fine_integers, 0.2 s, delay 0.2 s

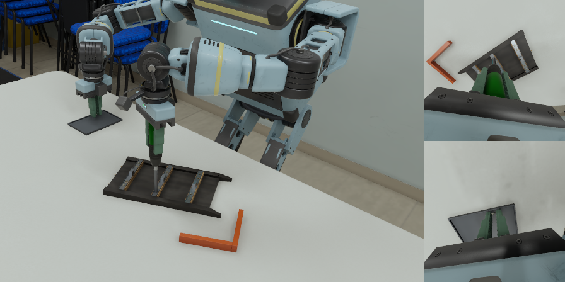R 416 -350 777, -1 0 -100, -100 0 1, 11. L 596 104 920, 0 1 -100, -34 -94 0, 31. Base. Camera 1241 741 1461, -70 -51 -50, -62 78 8
41626,-34964,77679,22153,-22253,-106,1080,59631,10425,92004,-30902,5340,47,3094,0,0,0

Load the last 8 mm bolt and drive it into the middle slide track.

41652,-34979,77678,22161,-22232,-121,848,59643,10401,91900,-30936,5344,42,0,0,0,0
